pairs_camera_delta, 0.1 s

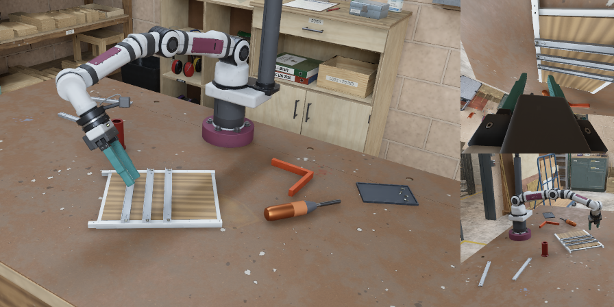R -225 54 1115, 51 84 19, 4 -24 97, 44. Camera 690, 6 -89 -46

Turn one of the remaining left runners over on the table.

position x=-50 y=-10 z=+19 rotation rx=-0.4 ry=+1.4 rz=+5.9
